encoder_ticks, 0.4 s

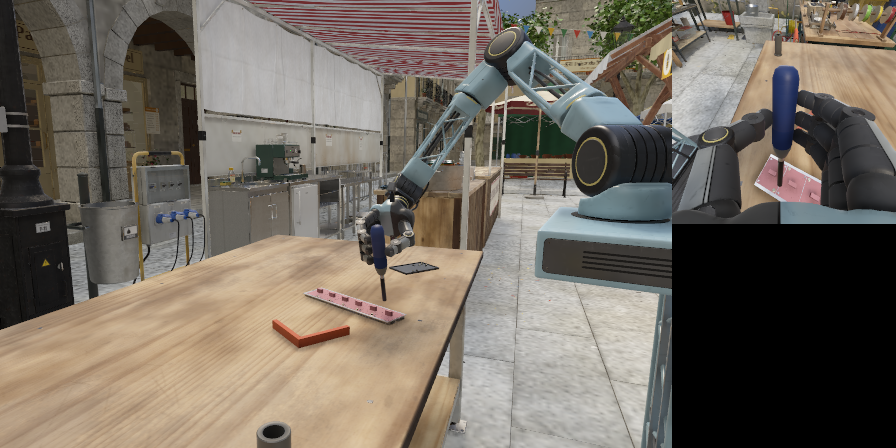R joints 54 54 42 120 29 55 -51, 531 70 946, -17 90 -40, 98 19 0, 25, tips 0 -26 175, 30 23 178, 0 23 177, -30 23 178. Torso joints 513. Base. Camera 82 1012 1177, 51 -84 -16, -86 -52 0
2660,2661,2529,3411,2383,2675,1465,25,0,-26,175,30,23,178,0,23,177,-30,23,178,513,0,0,2048

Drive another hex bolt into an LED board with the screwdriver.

2665,2644,2521,3398,2380,2681,1479,10,0,-2,166,30,9,173,0,10,173,-30,10,173,513,0,0,2048
